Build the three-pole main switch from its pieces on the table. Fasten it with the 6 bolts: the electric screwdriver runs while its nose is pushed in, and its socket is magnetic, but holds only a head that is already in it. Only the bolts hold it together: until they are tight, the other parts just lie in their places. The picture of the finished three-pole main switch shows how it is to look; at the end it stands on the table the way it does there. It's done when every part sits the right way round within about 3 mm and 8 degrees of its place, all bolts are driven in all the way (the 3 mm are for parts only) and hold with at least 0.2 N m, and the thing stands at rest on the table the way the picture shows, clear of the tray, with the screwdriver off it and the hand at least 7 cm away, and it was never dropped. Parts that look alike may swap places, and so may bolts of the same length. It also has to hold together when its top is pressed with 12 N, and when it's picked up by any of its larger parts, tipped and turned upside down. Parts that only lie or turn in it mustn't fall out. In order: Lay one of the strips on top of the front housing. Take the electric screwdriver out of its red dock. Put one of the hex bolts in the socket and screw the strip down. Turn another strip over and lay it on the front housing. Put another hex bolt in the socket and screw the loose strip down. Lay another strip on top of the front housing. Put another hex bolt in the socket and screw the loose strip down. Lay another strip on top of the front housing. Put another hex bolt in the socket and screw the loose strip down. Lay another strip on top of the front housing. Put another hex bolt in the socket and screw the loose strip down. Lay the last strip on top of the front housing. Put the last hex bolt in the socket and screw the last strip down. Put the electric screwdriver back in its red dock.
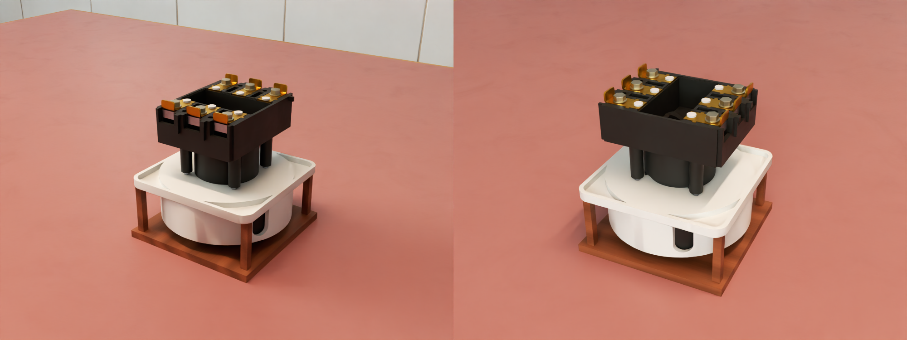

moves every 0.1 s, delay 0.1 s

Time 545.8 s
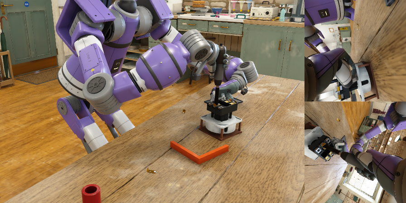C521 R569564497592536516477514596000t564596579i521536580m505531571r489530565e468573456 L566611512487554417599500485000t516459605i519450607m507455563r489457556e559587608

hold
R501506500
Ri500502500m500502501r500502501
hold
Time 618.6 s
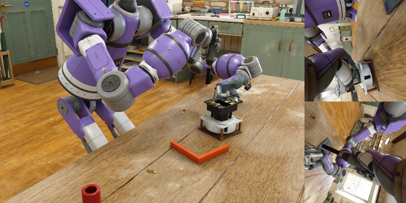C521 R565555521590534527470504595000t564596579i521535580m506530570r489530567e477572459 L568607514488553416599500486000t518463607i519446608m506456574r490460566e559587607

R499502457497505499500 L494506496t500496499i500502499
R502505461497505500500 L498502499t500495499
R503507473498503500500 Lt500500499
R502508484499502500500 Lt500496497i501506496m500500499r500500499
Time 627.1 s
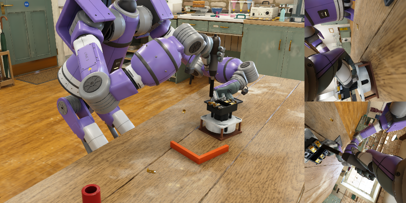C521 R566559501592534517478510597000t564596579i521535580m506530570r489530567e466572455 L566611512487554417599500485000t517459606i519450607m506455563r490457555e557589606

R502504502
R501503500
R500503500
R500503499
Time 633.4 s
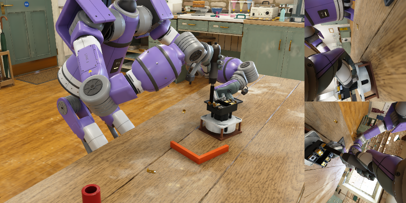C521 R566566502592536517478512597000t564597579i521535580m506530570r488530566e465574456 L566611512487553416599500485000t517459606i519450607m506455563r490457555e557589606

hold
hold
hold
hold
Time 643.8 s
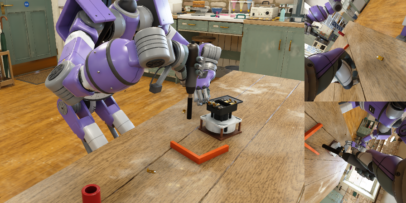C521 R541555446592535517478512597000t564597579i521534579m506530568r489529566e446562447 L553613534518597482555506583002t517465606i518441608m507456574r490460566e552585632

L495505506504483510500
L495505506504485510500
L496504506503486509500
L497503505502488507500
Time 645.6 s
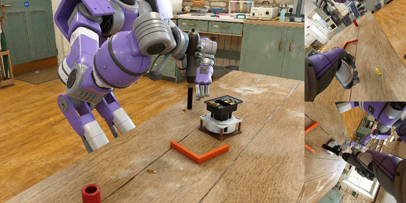C521 R540547446592534517478512597000t564597579i521534579m506530568r489529566e458565453 L549608538499600493520507598002t517465606i518441608m507456574r490460566e550576637

hold
hold
hold
hold
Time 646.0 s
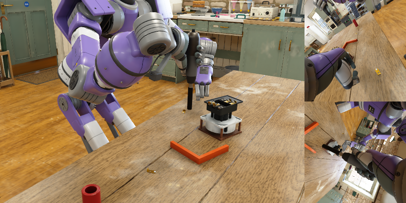C521 R540548446592535517478512597000t564597579i521534579m506530568r489529566e459565454 L549609538499600493520507598002t517465606i518441608m507456574r490460566e550576637

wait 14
Le503496500
Le510486503
Le516478504
Le517475504
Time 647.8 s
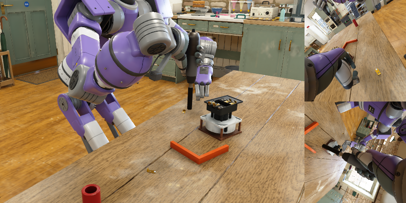C521 R540548446592535517478512597000t564597579i521534579m506530568r489529566e458565454 L549609538499600493520507598002t517465606i518441608m507456574r490460566e552573638

Le516474502
Le514475501
Le512478500
R500500500 Le511479499
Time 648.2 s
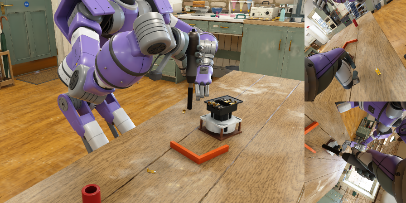C521 R540548446592535517478512597000t564597579i521534579m506530568r489529566e459565454 L549609538499600493520507598002t517465606i518441608m507456574r490460566e558563639

Le510480498
hold
Le503493499
hold
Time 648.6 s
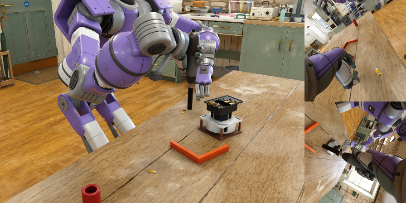C521 R541548446592535517478512597000t564597579i521534579m506530568r489529566e459565454 L549609538499600493520507598002t517465606i518441608m507456574r490460566e562555638

hold
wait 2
L499500501
R500497500 L494499505
L488500510501499500500
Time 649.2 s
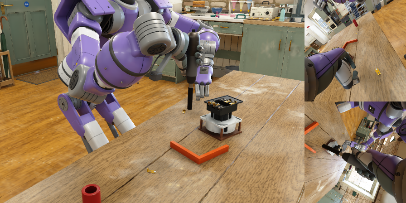C521 R541548446592535517478511597000t564597579i521534579m506530568r489529566e459565454 L549609539499600493520507598002t517465606i518441608m507456574r490460566e563555638

R500507500e493500498 L481508515
R500518500 L477516517
R499519500499500501500 L482518514
R499513500 L490515507
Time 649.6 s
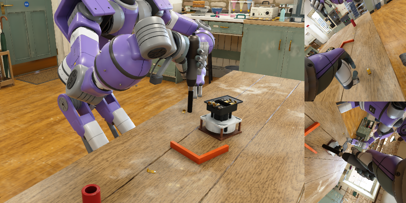C521 R541551446592535517478512597000t564597579i521534579m506530568r489529566e457566454 L541612544499600494519506598002t517465606i518441608m507456574r490460566e560555643

R500506500 L496509503
hold
hold
L500500500
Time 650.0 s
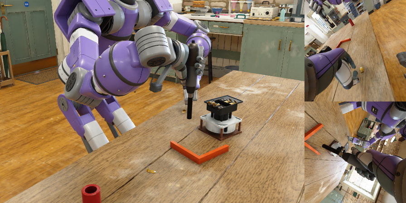C521 R541555446592535517478512597000t564597579i521534579m506530568r489529566e456567454 L539616546499600494519506598002t517465606i518441608m507456574r490460566e558556644

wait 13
L499503501
L497508502
L495512502
L494514501
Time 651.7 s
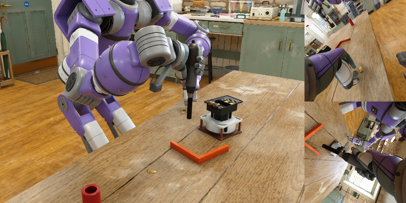C521 R541555446592535517478512597000t564597579i521534579m506530568r489529566e456567454 L538617546499600494519506598002t517465606i518441608m507456574r490460566e558557644

L496514501
L497512501
L499509501
L500506500
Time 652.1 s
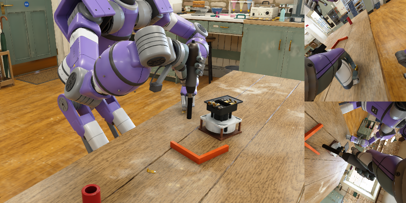C521 R541555446592535517478512597000t564597579i521534579m506530568r489529566e456567454 L536623547499600494519506598002t517465606i518441608m507456574r490460566e557559644

L500504500
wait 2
L500501500
hold
Li499499501
hold
Lt501501501
L500502500
hold
L500503501
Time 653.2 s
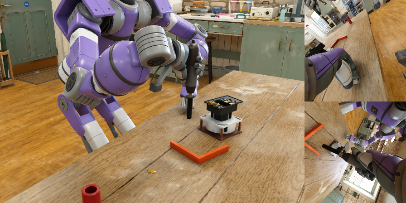C521 R541555446592535517478512597000t564597579i521534579m506530568r489529566e456567454 L536625547499600494519506598002t518466606i518441607m507456574r490460566e556560644

hold
L500503501500500500500t500499500i500501500
Lt500497499i500503499m500500499r500500498
Lt501494498i501505498m500500497r500500497
Lt501495498i501505498m500500497r500500497
Lt501496498m500500497r500500497
Lt500498499m500500497r500500497
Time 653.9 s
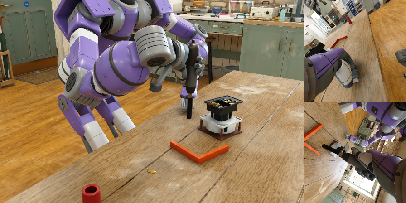C521 R541555446592535517478512597000t564597579i521534579m506530568r489529566e456567454 L536625547499600494519506598000t518461604i519445605m507456571r490460564e556560644

Lt500499500i500501500m500500497r500500497
Lt500499500i500502500m500500497r500500497
Lt500498500i500503500m500500497r500499497
Lm500500497
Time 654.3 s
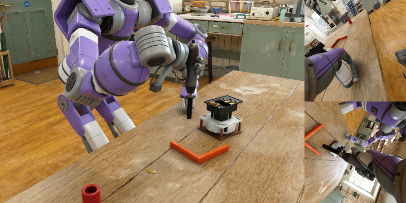C521 R541555446592535517478512597000t564597579i521534579m506530568r489529566e456567454 L536625547499600494519506598000t518459604i519446605m507456568r490460560e556560644

Lt500497499m500500497r500499498
L500502501500500500500i500504499r500499498
Lm500499498
Lr500499499
L500501501t500496499r500499499
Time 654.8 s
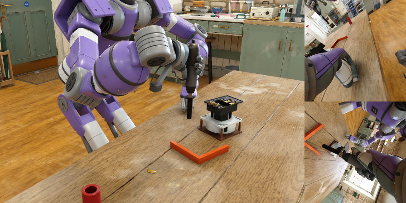C521 R541555446592535517478512597000t564597579i521534579m506530568r489529566e456567454 L536625547499600493519507598000t518459604i519446606m507456563r490458556e556560644

L500497501
L501490500i501504499
L504481496501501500500i501505498
L507474492501503501500t501495498
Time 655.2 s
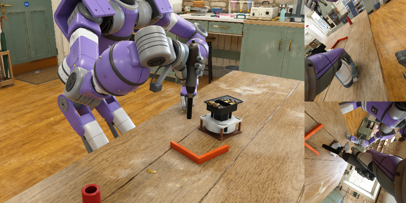C521 R541555446592535517478512597000t564597579i521534579m506530568r489529566e456567454 L537622547499600494519506598000t518459605i519447607m507455563r490457555e556560644

L513470485502506501500t501495497
L517467480503509501500
L521464476504512502500
L523465474505513502500e522490463
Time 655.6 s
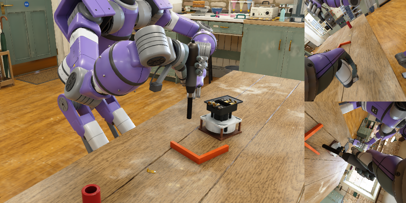C521 R541555446592535516478512597000t564597579i521534579m506530568r489529566e456567454 L542609540497600497529503596000t518459605i519447607m507455563r490457555e562556638

L525467471505514502500
L526469469506514501500
L526474469506515501500
L528478467506516501500
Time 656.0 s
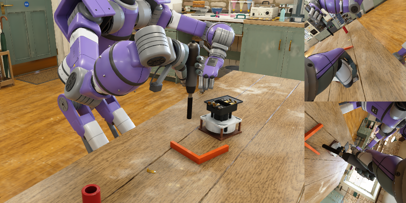C521 R541555446592535516478512597000t564597579i521534579m506530568r489529566e456567454 L553595528495600506549497587000t518459605i519447607m507455563r490457555e571553621

L528484467506516500500
L526490468506515500500
L521499474505513499500
L516507481504510499500
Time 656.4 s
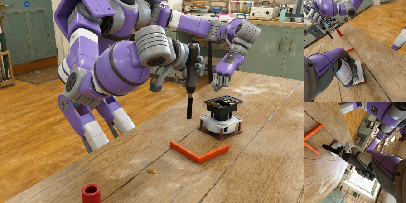C521 R541555446592535516478512597000t564597579i521534579m506530568r489529566e456567454 L565589515496599516567491573000t518459605i519447607m507455563r490457555e574550597

L511511487503507499500
L505512494
L501509499
hold
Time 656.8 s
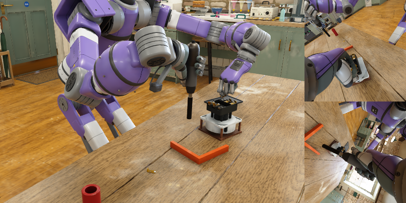C521 R541555446592535516478512597000t564597579i521534579m506530568r489529566e456567454 L569594510498598520573488567000t518459605i519447607m507455563r490457555e573549586

Li501505497
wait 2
L500500500
hold
Lt501495498
hold
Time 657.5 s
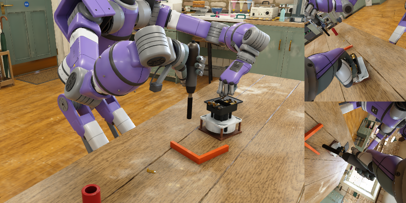C521 R541555446592535517478512597000t564597579i521534579m506530568r489529566e456567454 L569594511498598519573488567000t518459605i519447607m507455563r490457555e573550586

hold
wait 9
L500501500
L500502500502500500500
L499504500503501500500
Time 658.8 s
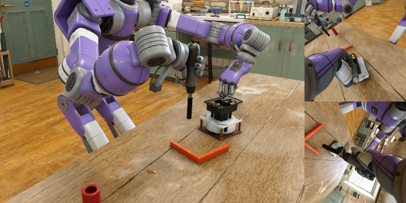C521 R541555446592535517478512597000t564597579i521534579m506530568r489529566e456567454 L569595511498598520573488567000t518459605i519447607m507455563r490457555e573550586

L499503500
L500503501
L501502501
L501501500500499500500
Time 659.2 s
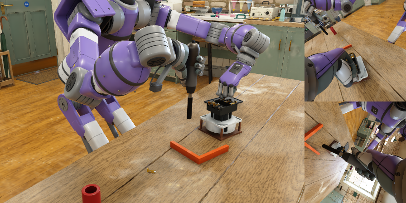C521 R541555446592535517478512597000t564597579i521534579m506530568r489529566e456567454 L568596511499598522574486566000t518459605i519447607m507455563r490457555e573550584

L500501499499499499500e501497502
L500501499498499499500
L501500499497499498500
L501500500496499498500
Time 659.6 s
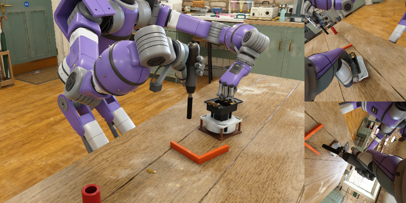C521 R541555446592535517478512597000t564597579i521534579m506530568r489529566e456567454 L569596510499598520573487567000t518459605i519447607m507455563r490457555e573550585

L500500500495500498500
L499501501495501499500
L499501501494502500500
L500501501495502501500
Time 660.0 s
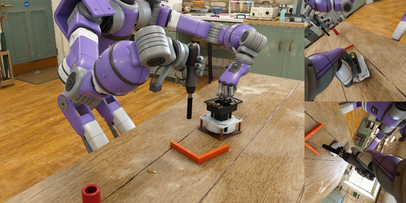C521 R541555446592535517478512597000t564597579i521534579m506530568r489529566e456567454 L569597510502599513573489568000t518459605i519447607m507455563r490457555e573551589

L500501501496502502500
L499501500498502502500
hold
L499501499500500501500
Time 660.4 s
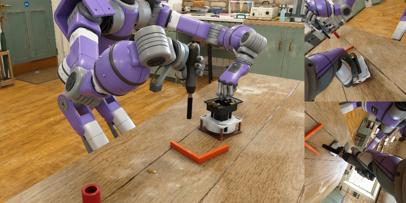C521 R541555446592535517478512597000t564597579i521534579m506530568r489529566e456567454 L569597510500600508575495566000t518459605i519447607m507455563r490457555e573552591

L499501500499500501500
L499501500499500502500
L499501501498498503500
L500502501497497504500
